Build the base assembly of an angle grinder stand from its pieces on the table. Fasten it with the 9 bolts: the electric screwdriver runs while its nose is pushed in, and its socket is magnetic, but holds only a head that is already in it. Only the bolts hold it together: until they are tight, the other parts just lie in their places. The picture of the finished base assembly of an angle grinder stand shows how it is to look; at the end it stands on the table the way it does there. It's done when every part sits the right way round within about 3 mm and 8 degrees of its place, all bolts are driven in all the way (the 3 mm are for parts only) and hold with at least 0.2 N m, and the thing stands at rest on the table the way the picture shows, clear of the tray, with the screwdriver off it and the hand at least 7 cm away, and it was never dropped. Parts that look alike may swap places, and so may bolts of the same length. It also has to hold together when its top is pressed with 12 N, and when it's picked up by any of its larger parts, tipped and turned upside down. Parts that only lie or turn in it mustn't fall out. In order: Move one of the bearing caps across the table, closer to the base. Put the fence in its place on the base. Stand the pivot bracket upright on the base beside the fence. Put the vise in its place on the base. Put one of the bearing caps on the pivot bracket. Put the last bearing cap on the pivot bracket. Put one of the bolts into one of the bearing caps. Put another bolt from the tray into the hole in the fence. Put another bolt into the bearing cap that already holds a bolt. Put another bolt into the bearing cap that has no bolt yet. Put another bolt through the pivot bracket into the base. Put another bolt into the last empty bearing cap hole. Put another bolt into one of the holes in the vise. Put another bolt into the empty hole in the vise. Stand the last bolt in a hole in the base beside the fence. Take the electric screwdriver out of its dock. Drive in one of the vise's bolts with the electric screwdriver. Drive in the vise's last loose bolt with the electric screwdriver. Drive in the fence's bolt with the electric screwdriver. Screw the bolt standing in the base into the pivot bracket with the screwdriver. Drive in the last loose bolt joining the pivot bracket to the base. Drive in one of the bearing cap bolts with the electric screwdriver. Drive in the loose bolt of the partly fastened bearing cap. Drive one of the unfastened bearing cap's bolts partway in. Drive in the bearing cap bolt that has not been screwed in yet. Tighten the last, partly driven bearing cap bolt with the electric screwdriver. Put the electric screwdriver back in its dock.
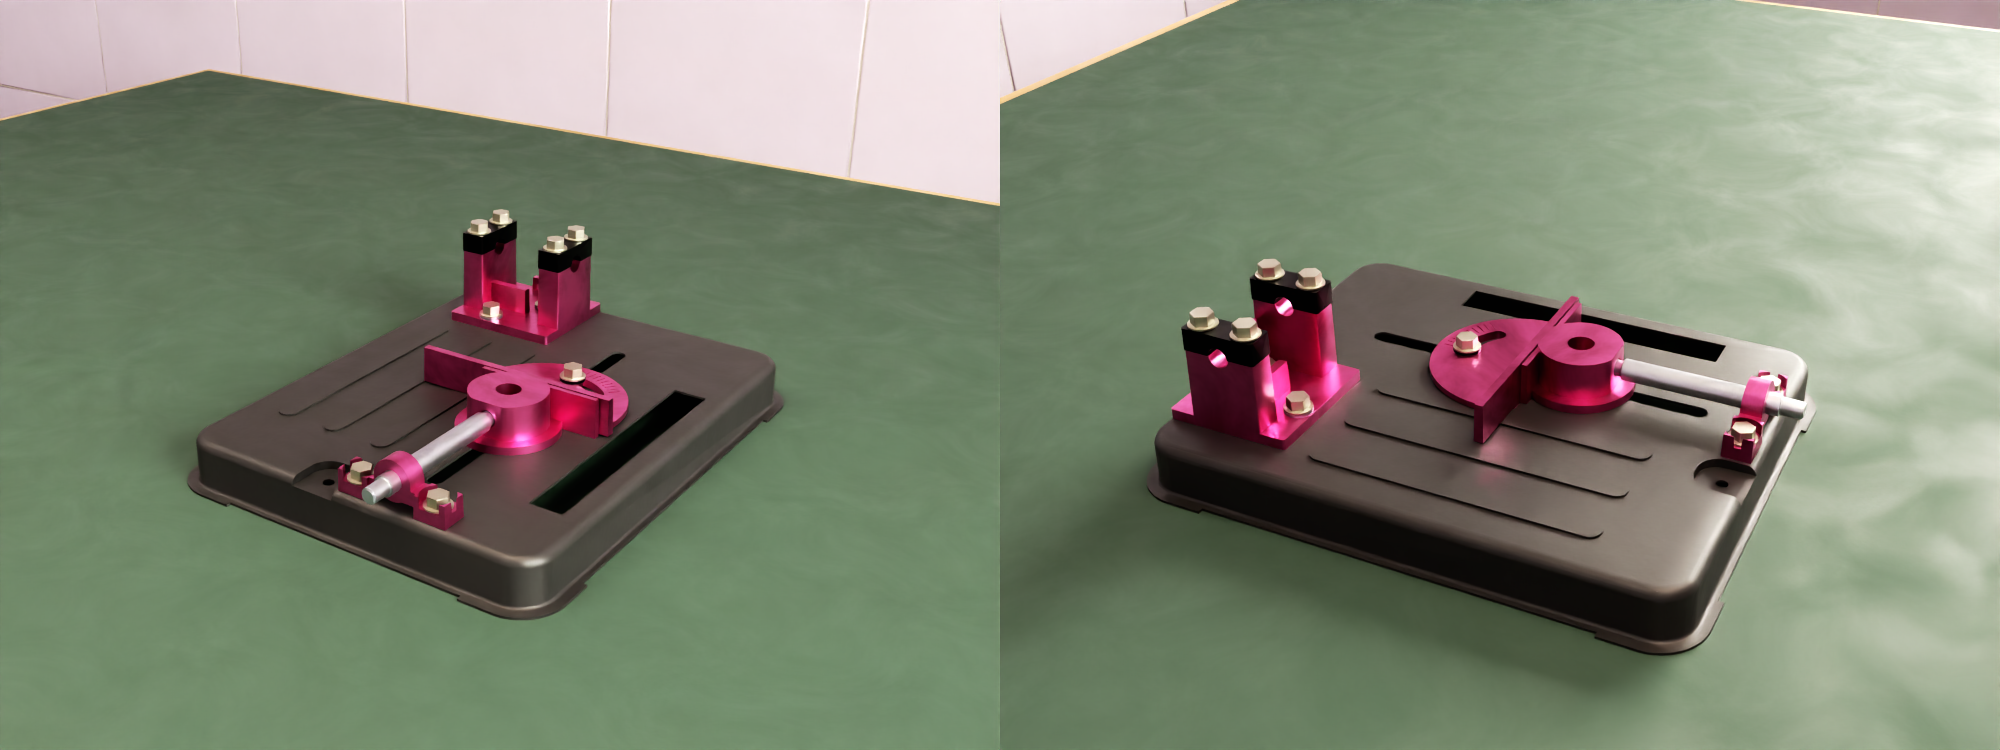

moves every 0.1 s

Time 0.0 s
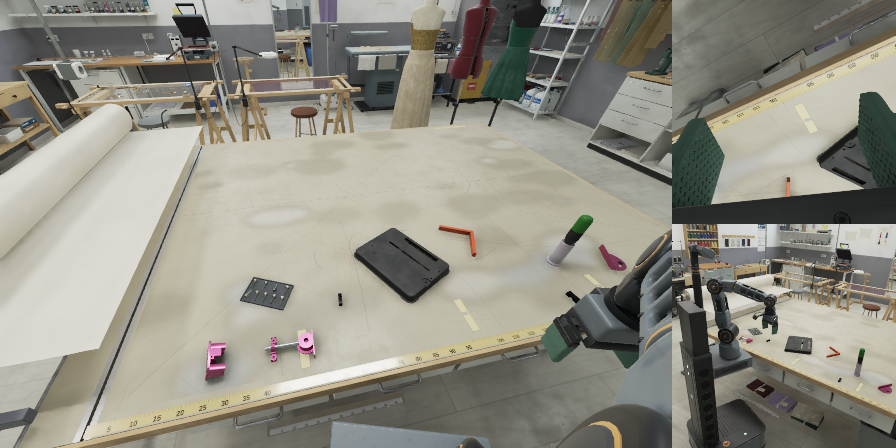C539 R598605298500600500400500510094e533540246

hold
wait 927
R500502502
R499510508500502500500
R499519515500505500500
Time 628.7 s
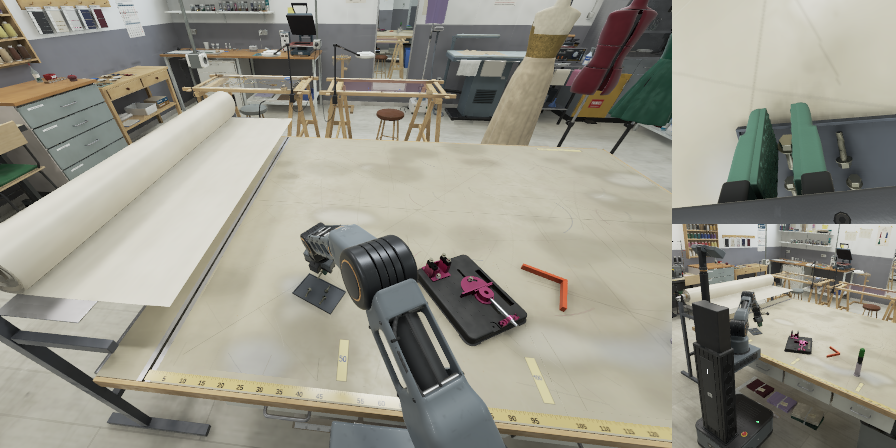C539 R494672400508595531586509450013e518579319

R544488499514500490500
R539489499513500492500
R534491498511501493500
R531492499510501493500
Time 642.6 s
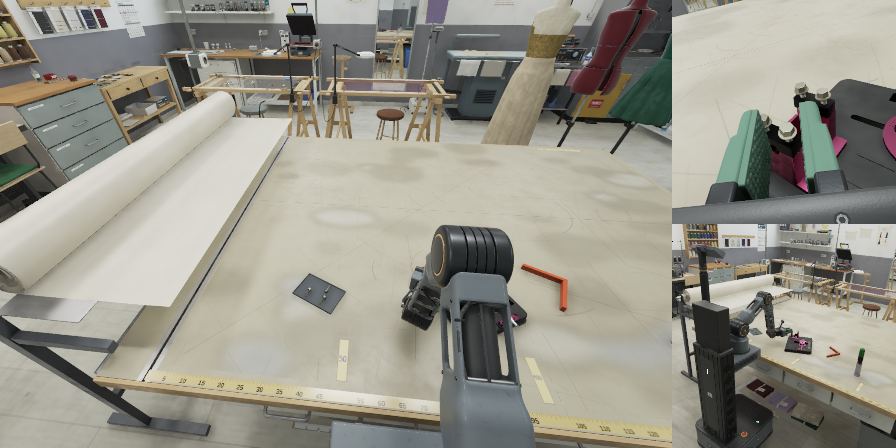C539 R579658392549503587587496451023e552576322

hold
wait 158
R500500500500500500496
R492501499499500501500
R481503497497500502500
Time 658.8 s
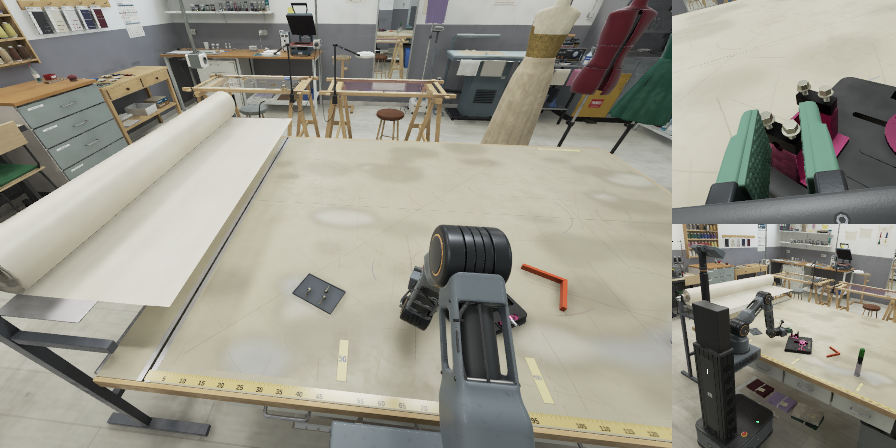C539 R577658391549505587587497451023e551576322

R467504497495499503506
R457505497493499504500
R450506497492499505500
R447507496491500505500
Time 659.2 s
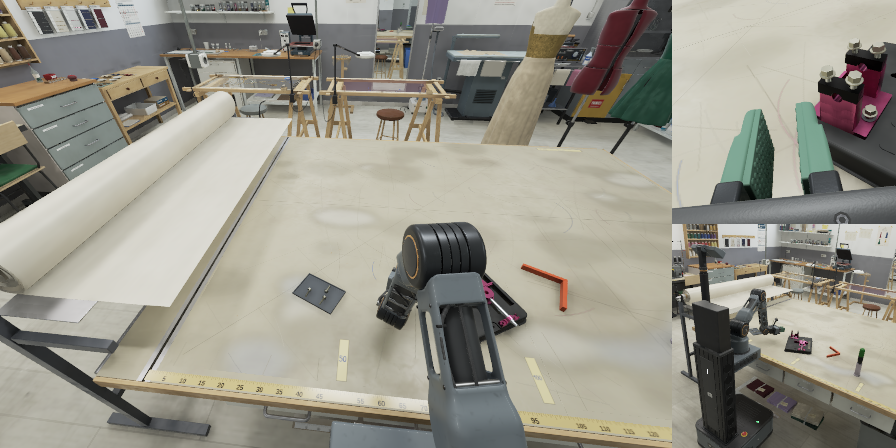C539 R559661390547516587588497453019e540573320

R447507496491500505500
R448506496491499506500
R449506496491499506500
R448507496491499505500
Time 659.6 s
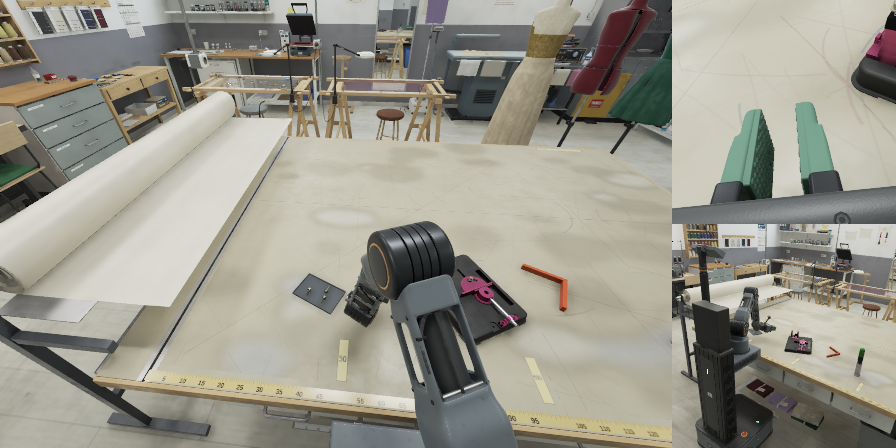C539 R540663389545529584588498453019e526570316

R448507496491499505500
R449506496491500505500
R449506497491500506500
R446508497491499506500
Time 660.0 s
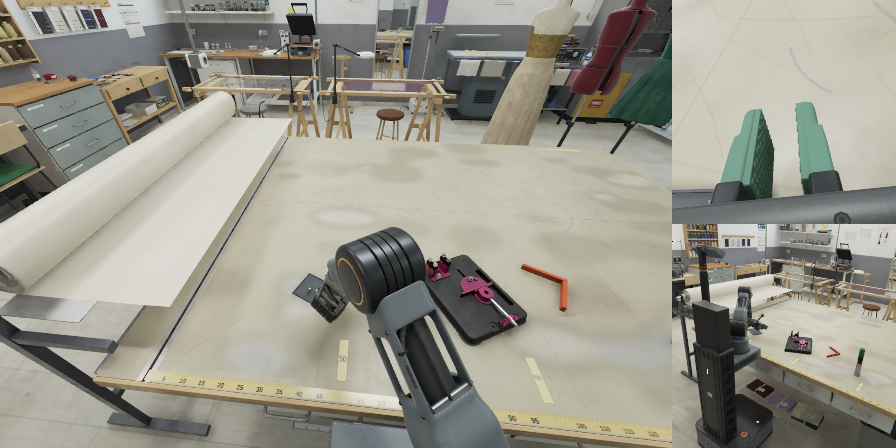C539 R515666387542545579589499454019e516570311

R449508496491499505500
R450508495492499505500
R460511496493499504500
R474514498495499503500
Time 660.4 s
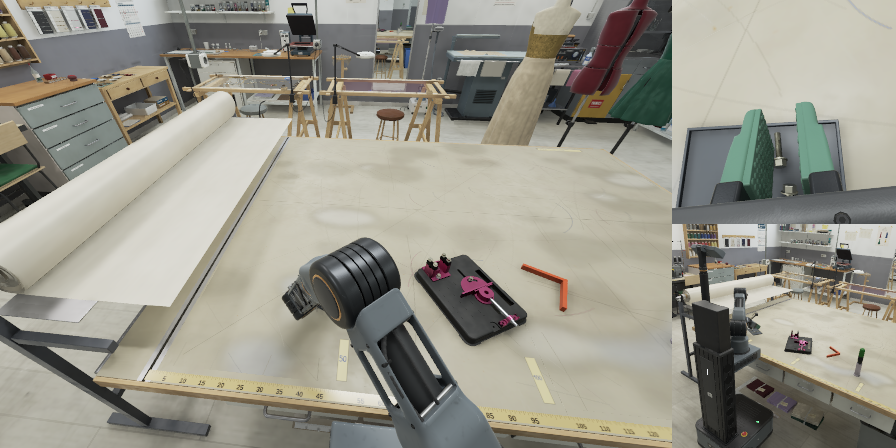C539 R497671385538555574589500455019e507573309

R487512500
hold
hold
hold
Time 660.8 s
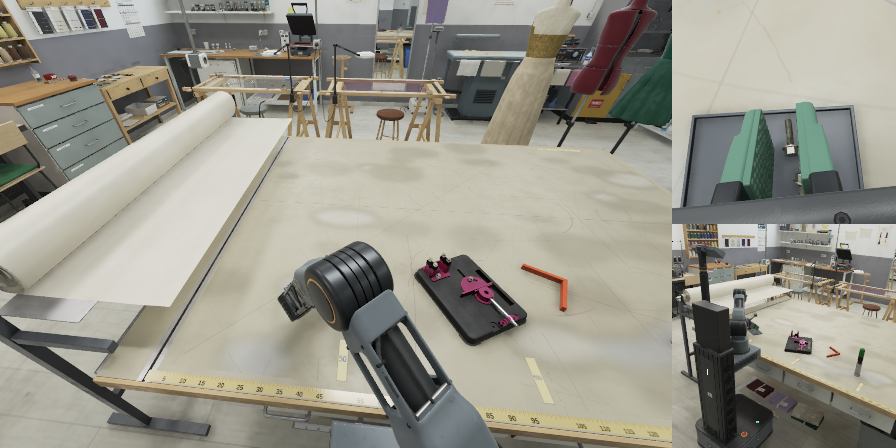C539 R494673385537556574589500455019e505575309

hold
hold
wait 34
R500507501
R500515503500499500500
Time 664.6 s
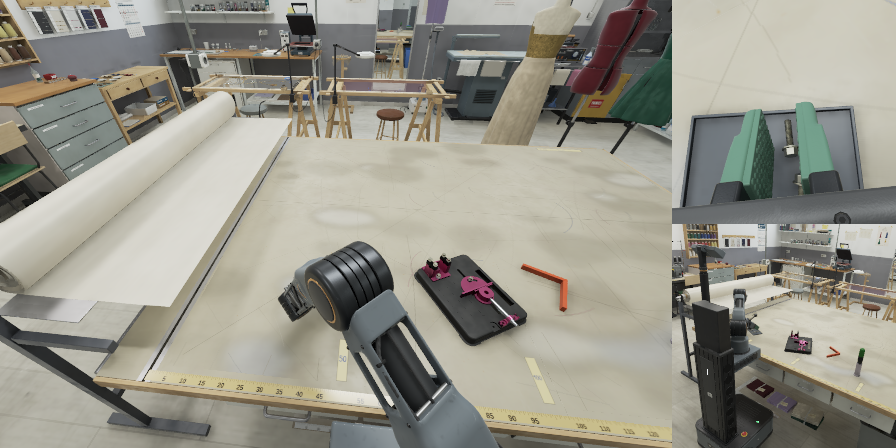C539 R494674386537556574590500455019e505576310

R501517503
R501513501
R500507500
hold
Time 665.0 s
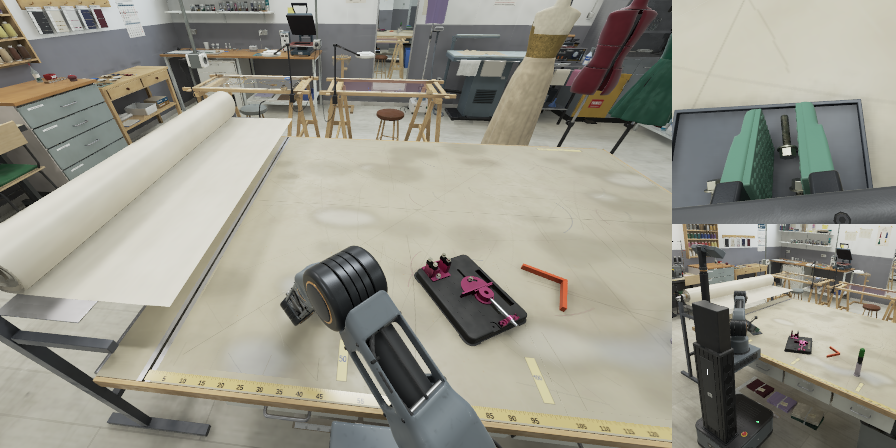C539 R495679386536556574590500456019e504580312

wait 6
R500500500500500500488
hold
hold
hold
hold
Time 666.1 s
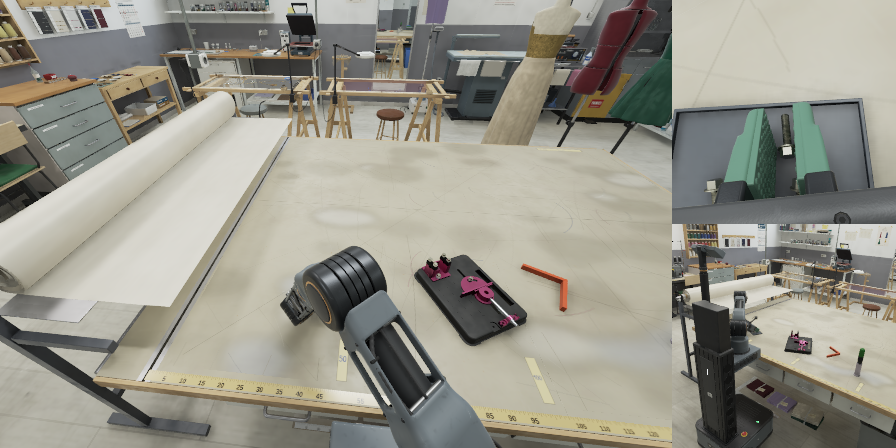C539 R495679386536556574590500456014e504580312

hold
hold
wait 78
R500496500
R500490499
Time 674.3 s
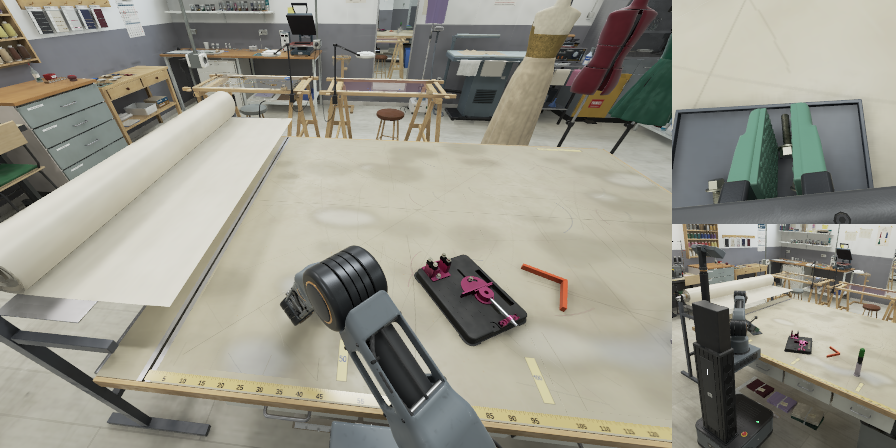C539 R495678386536556574590500456013e504580312

R507484497499501502500
R519481495497504505500
R533479493495507509500
R543480492493509511500
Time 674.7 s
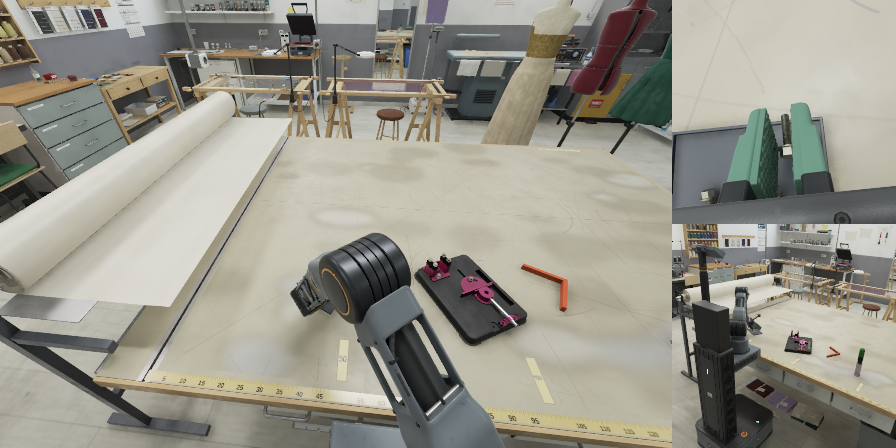C539 R504670384535563569587506450013e510571309

R549481491492509512500
R552483489492510513500
R552484488492510513500
R551484489492510513500
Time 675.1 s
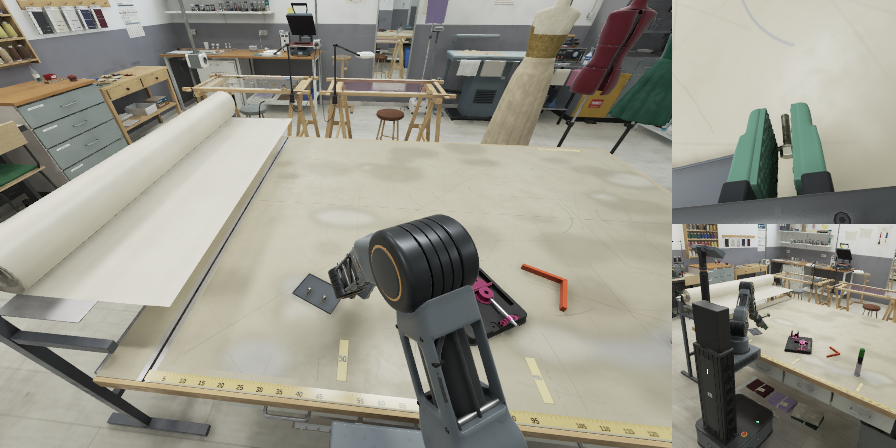C539 R525663379531577556577515438013e525558304

R550485490492510513500
R548487490493510512500
R542490491493509510500
R536492493494507509500
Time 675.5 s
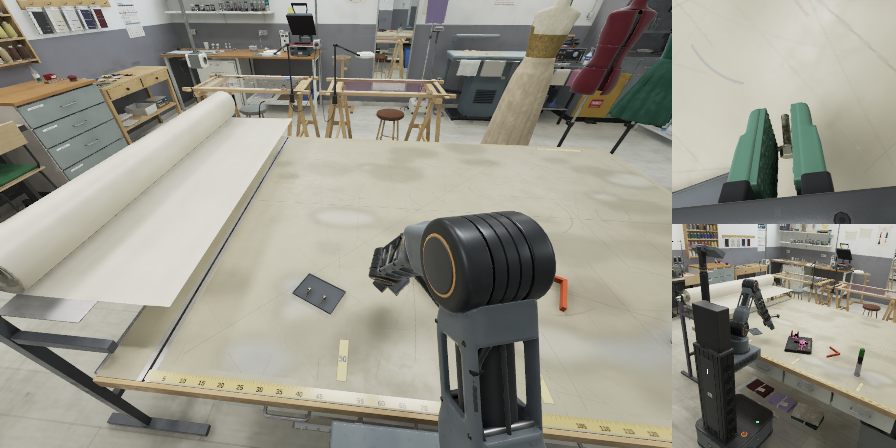C539 R544658375524586545565520426013e538551299

R531494494495506508500
R528494494495506507500
R527495494495506507500
R527496494496505507500
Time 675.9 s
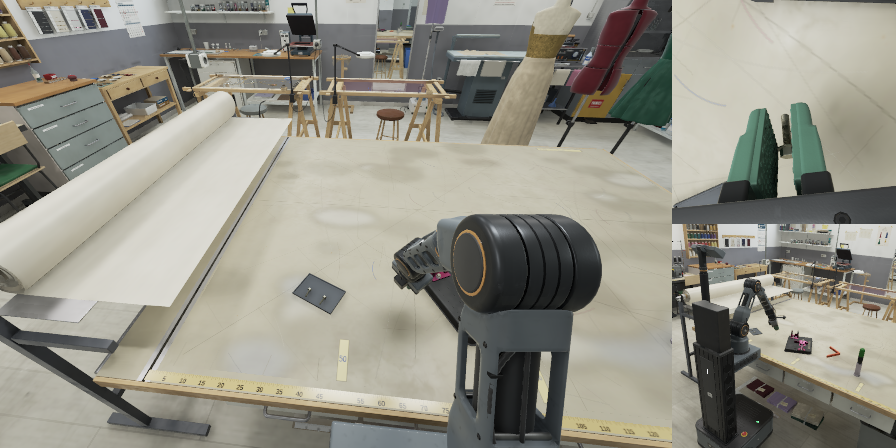C539 R556656373517591537556522420013e545549296

R528497494496506507500
R531497494495506508500
R536498493494507510500
R542500490493509511500
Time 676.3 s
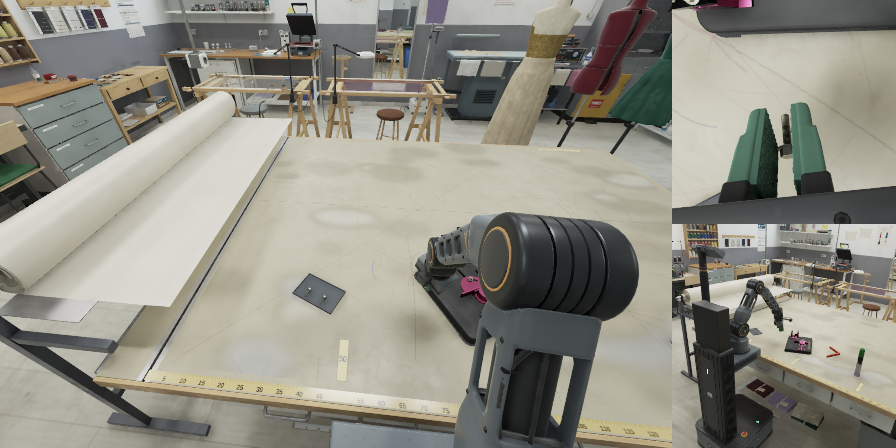C539 R570655370509595529545522413013e552549295

R547502489492510512500
R551505488492510513500
R552506489492510514500
R552508489492510514500
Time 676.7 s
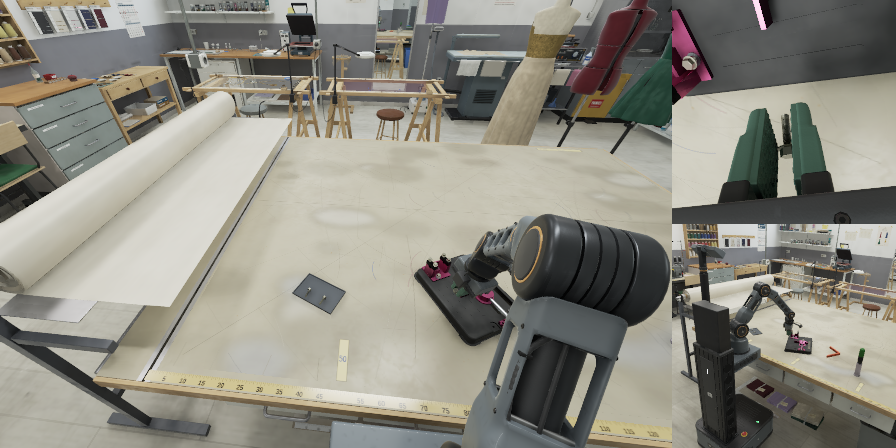C539 R588656366495598519529519406013e564553297

R551509489491510513500
R549512490491510513500
R549513490492511513500
R550513490492511513500
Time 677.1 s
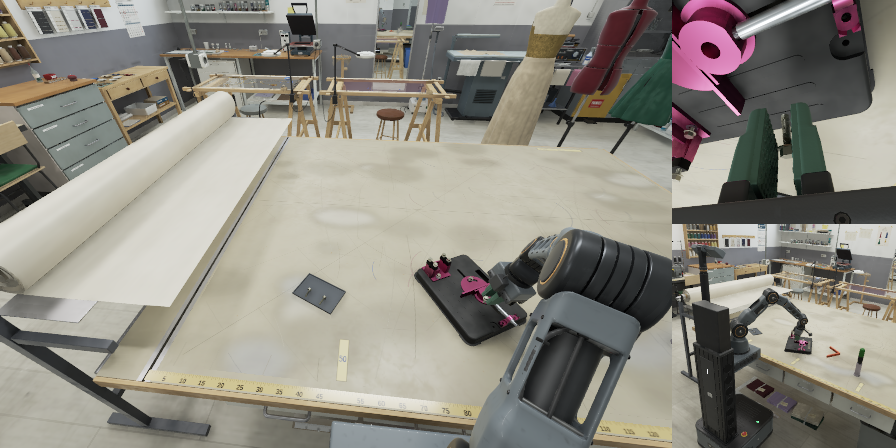C539 R612662361476597508510511401013e579563301

R550512490492510513500
R549512490492510513500
R540514491494508510500
R528517494496506507500
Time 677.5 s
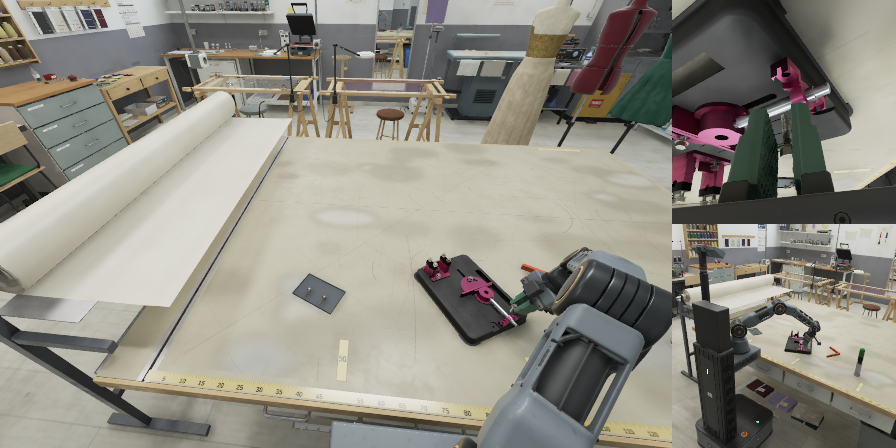C539 R630667357460592503496501400013e594580304

R515515497498503503500
R506508499499501501500
hold
hold
hold
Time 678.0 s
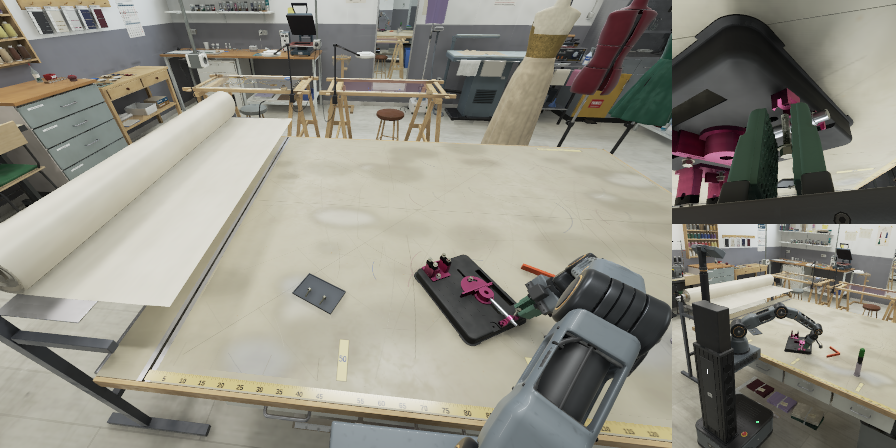C539 R633670356458591502494500400013e598586304

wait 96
R500501500500499500500
R501503499500498500500
R501503499500497500500
R501502499
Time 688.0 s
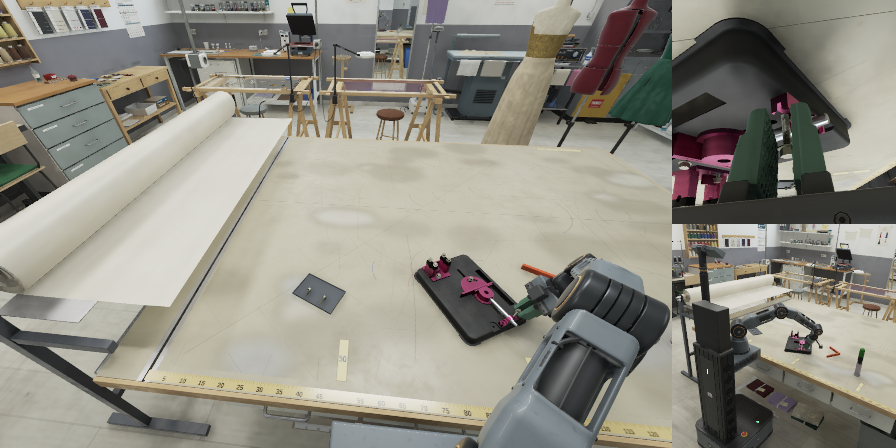C539 R633671356458591501497500400013e598586304

R501501499
hold
R500500499
R501501499
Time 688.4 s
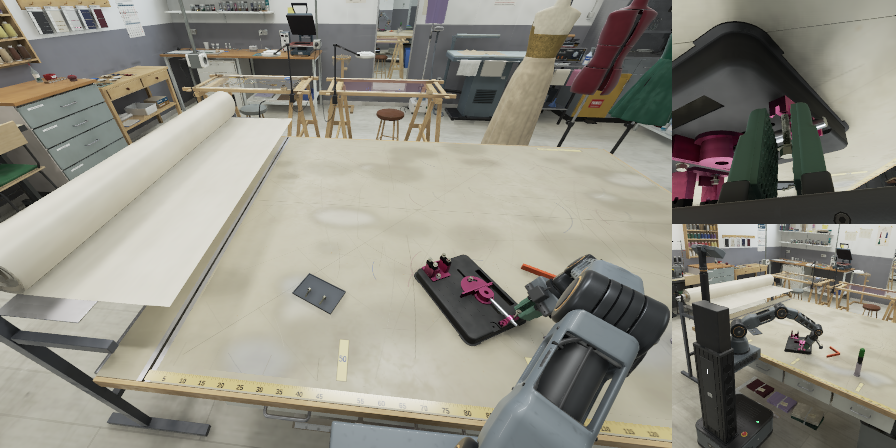C539 R633671356458591501497500400013e598587304

R501501500
R500501501
hold
R499500501
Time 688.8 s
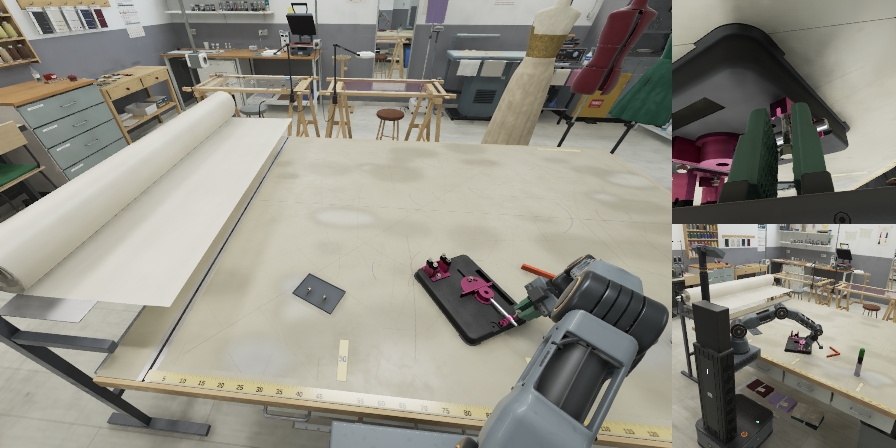C539 R633672356458591501497500400013e599587305

R499501500
hold
R500500499
R501500499
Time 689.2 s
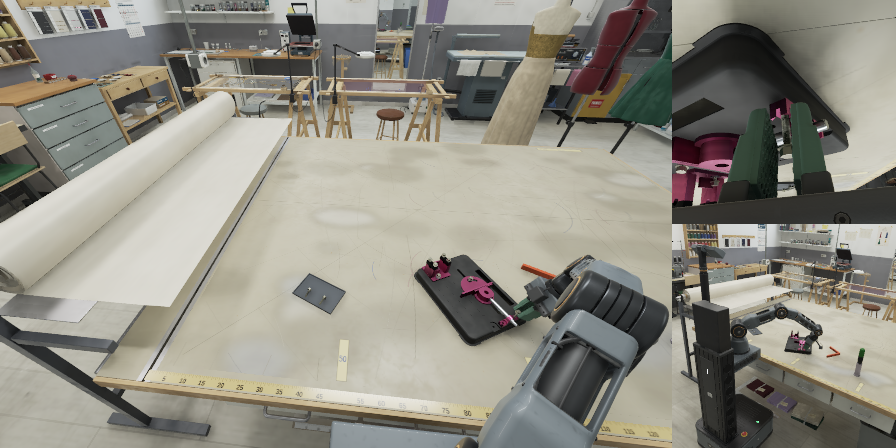C539 R633672356459591501497500400013e598587305

R501501499
R501501500
R501501501
R500501501
